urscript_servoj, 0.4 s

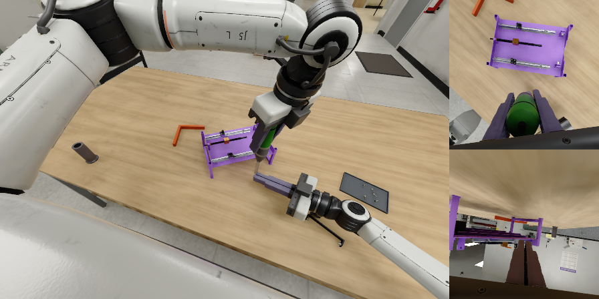R joints 30 47 -64 101 141 -25 82, 434 3 78, 26 95 -19, -97 26 0, 2. L joints 107 9 -94 92 -82 96 -48, 443 21 232, 13 16 -98, 77 -63 0, 37. Torso joints 336. Base. Head 18 50. Camera 144 24 541, 61 20 -76, 32 -95 0
servoj([0.5198, 0.8117, -1.1155, 1.7628, 2.4583, -0.4283, 1.4296]) # right
rq_move(252) # right
servoj([1.8700, 0.1656, -1.6462, 1.6059, -1.4331, 1.6791, -0.8383]) # left
rq_move(182) # left
set_torso([0.336])
set_base([0.000, 0.000, 0.0000])
set_head([0.3207, 0.8669])

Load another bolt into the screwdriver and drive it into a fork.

servoj([0.5184, 0.8120, -1.1136, 1.7635, 2.4595, -0.4296, 1.4276]) # right
rq_move(255) # right
servoj([1.8569, 0.2096, -1.6199, 1.6806, -1.4862, 1.6378, -1.1686]) # left
rq_move(255) # left
set_base([0.000, 0.000, -0.0001])
